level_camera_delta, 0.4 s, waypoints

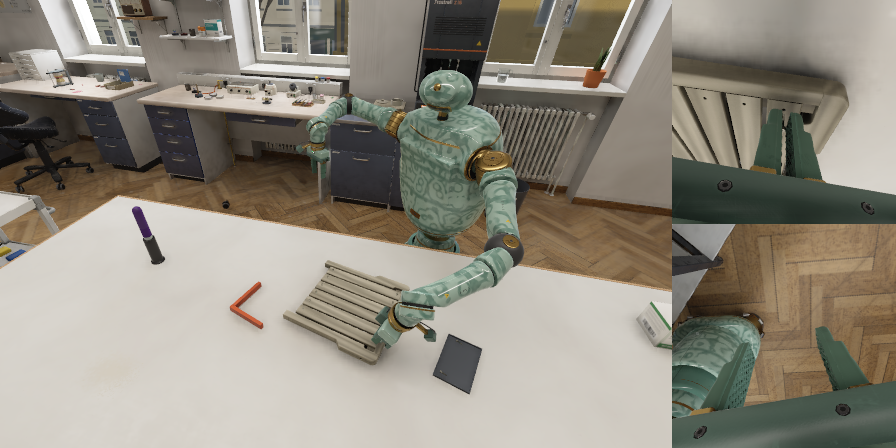R -78 672 1335, 0 100 0, -62 0 78, 58. L 116 768 535, -35 91 23, -55 0 -83, 6. Base. Camera 823, 0 58 81, 100 0 0

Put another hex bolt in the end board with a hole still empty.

L500507499500500500494
